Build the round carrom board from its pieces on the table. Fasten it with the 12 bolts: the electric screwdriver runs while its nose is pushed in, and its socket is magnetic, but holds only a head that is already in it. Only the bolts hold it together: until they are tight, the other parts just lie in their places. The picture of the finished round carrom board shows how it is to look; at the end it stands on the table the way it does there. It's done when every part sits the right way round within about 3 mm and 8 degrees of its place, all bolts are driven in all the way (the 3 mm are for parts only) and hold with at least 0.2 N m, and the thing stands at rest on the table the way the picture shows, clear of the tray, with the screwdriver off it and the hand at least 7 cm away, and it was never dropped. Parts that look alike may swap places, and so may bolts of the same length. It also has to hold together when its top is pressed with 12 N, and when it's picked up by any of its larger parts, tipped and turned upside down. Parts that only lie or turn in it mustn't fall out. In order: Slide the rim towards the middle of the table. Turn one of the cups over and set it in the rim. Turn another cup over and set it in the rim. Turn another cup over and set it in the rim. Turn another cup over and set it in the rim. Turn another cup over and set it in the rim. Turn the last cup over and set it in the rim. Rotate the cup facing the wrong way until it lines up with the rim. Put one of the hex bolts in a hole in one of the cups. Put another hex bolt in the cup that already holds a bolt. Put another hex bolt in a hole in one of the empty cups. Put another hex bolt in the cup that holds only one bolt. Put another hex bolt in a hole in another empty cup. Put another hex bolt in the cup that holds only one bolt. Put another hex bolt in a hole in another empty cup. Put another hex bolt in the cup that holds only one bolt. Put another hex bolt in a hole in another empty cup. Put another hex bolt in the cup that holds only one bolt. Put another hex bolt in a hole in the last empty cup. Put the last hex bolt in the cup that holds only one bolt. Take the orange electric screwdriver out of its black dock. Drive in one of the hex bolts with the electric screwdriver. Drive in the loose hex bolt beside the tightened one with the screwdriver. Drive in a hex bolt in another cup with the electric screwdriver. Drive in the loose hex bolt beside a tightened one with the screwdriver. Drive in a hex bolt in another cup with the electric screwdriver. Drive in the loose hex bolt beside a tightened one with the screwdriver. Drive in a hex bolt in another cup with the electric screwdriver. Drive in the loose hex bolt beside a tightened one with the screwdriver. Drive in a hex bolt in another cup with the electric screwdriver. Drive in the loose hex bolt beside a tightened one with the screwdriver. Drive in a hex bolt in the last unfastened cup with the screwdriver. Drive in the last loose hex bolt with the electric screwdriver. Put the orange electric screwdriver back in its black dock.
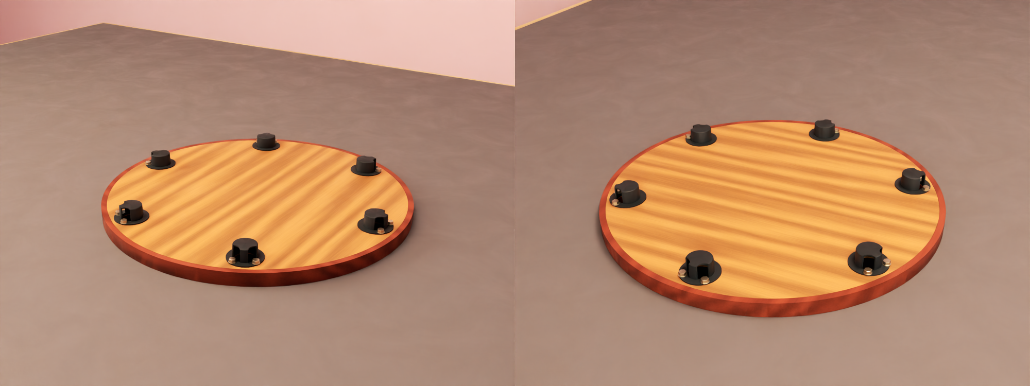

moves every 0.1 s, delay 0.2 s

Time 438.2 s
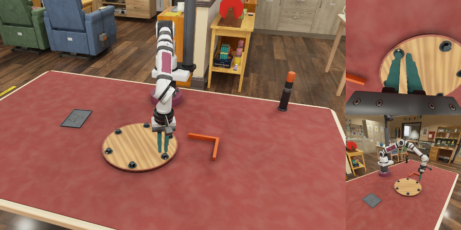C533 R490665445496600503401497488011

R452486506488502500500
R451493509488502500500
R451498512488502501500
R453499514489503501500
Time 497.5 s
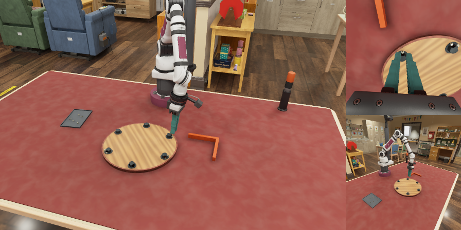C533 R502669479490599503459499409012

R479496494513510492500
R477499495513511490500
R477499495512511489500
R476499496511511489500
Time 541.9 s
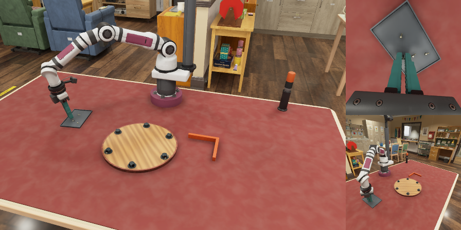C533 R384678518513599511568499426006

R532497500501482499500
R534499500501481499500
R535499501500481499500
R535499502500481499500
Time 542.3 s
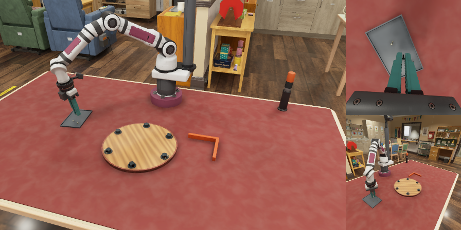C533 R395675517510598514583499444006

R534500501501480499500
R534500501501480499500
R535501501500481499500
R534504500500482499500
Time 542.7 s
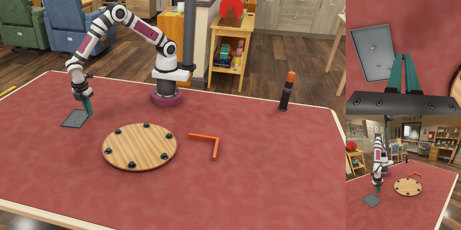C533 R408675517506598516594499466006

R529511500500484499500
R522516500500488499500
R513516500500493499500
R506513500500497500500
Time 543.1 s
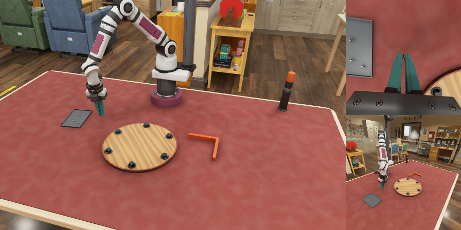C533 R423678517502598517600499493006

R502509500500499500500
R500506500
hold
R500501500500500500510
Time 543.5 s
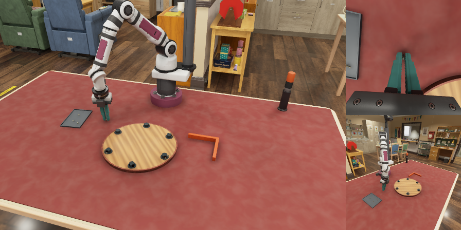C533 R425683517501598518600499498006

R500500500
hold
hold
hold
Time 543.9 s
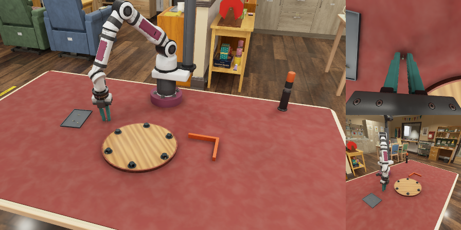C533 R425683517501598518600499498016

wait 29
R500500500501500500500
R500499500505500500500
R500498500510500500500
R499498500514500500500
R499498500517500500500
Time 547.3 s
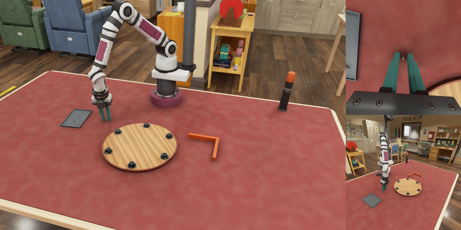C533 R425683517501597522600499498016

R500498500519500500500
R501498500519499501500
R501499500518499501500
R500500500518500500500
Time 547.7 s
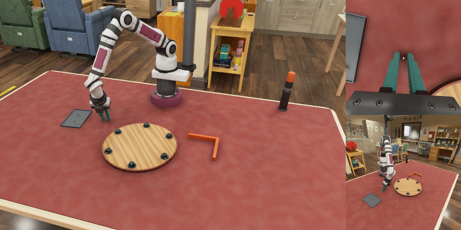C533 R425682517502589546600499498016

R500500501518500500500
R500499501519500500500
R500499500519499500500
R500500500518499500500
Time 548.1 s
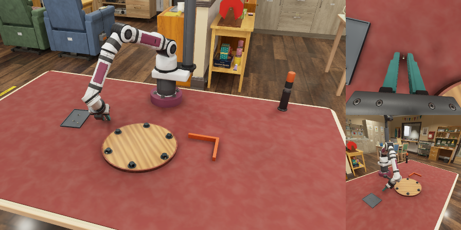C533 R425682517502576564600499498016

R500500500518500500500
R500499500519500500500
R500500500519499501500
R500500500517499501500
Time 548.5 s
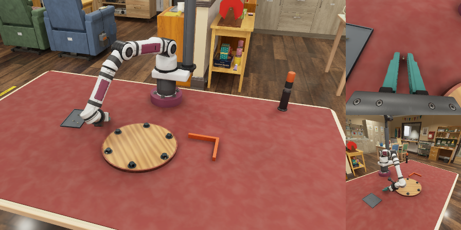C533 R425681517502554584600499498016

R500501500513500500500
R501502500509500500500
hold
hold
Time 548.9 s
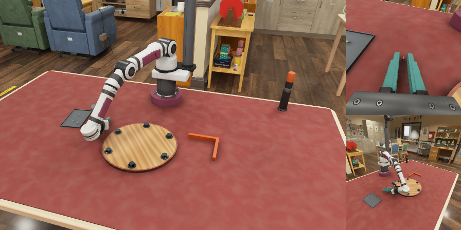C533 R425681517502536593600500498016

hold
hold
hold
hold
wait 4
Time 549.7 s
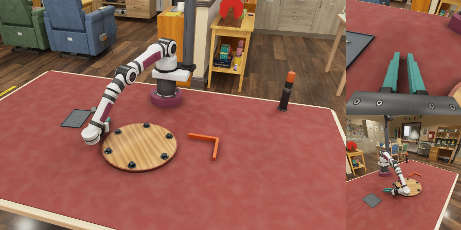C533 R425682517501533595600500499016

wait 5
R500501501
hold
hold
hold
R500500500500500500484
hold
hold
hold
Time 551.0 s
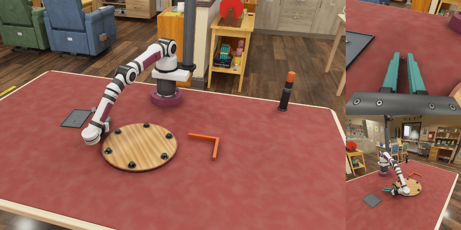C533 R425682518501532595600500499016

hold
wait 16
R499498499
R499495499
R501487498498500500500
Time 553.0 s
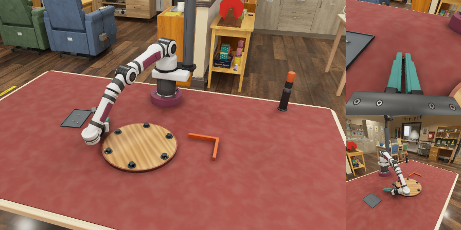C533 R425682518501532595600500499006

R503478497496500500500
R505475495492499499500
R506478493488499498500
R508486491484499498500
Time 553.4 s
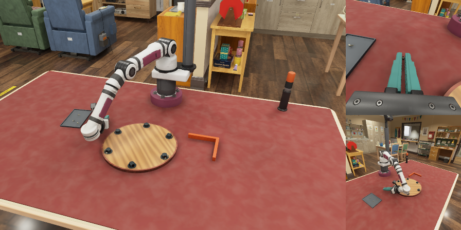C533 R425677517501535594600500499006

R510494489482499498500
R511498488481499498500
R510499488480499498500
R509500488480499498500
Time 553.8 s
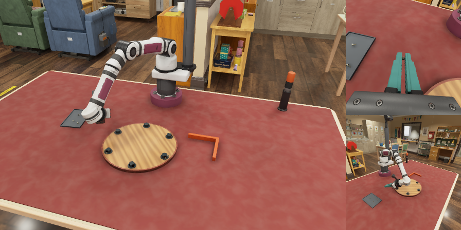C533 R429671513500554584600498502006

R508500488480499498500
R509500488480499499500
R509499488480499499500
R509499488481499498500
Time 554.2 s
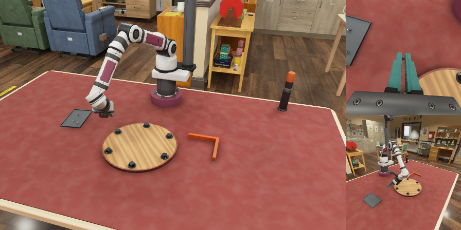C533 R433671507499578563600497505006

R509499489481499498500
R509500489481498498500
R509500488481498498500
R509501488481498498500
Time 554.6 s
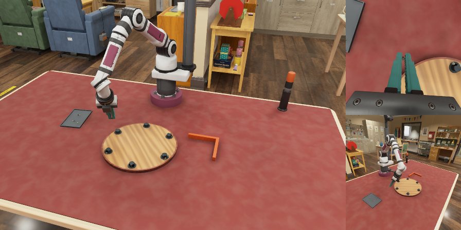C533 R437670502499592539600498507006

R509501489480498498500
R509501489481498498500
R508500489482499498500
R506504491485499499500
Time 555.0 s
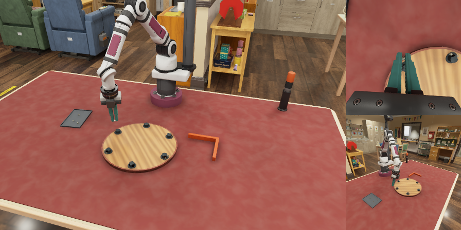C533 R441671497500599512599498511006

R505510493489499499500
R503513496494499499500
R501513499
R500509500499500500500
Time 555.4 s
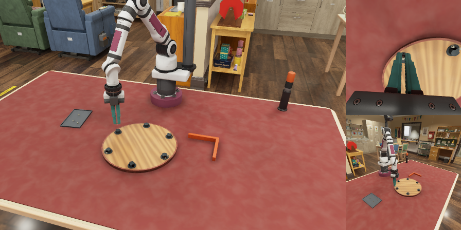C533 R443673494501600493599499513006

hold
hold
hold
hold
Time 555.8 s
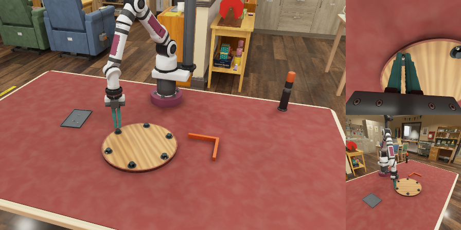C533 R443676494502600492599499513006

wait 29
R500502500
R500503500
R500504500
R500503500
R500503500
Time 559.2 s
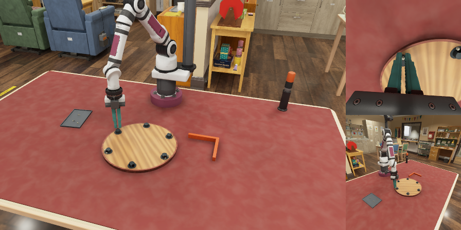C533 R443677494502600492599499513006

R500502500
R500502501
hold
R500501500
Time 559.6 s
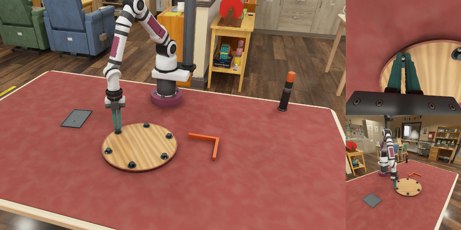C533 R443678494502600492599499513006

R500501499
hold
R501500499
R500500499
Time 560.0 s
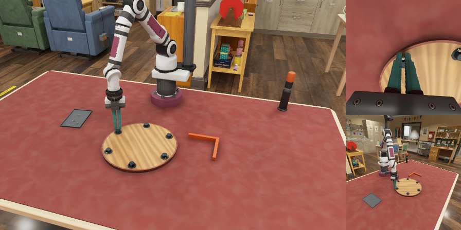C533 R443679494502600492599499513006

R500500499
R500501499
hold
R500502500
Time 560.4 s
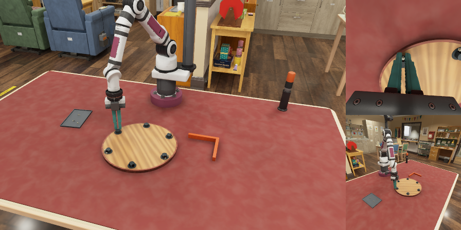C533 R443679493502600492599499513006

hold
hold
hold
hold
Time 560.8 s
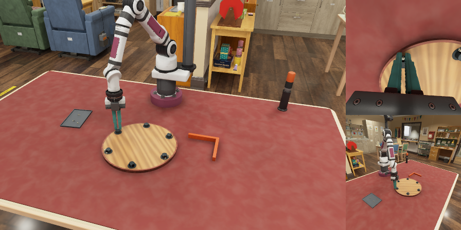C533 R443679493502600492599499513006

hold
hold
hold
hold
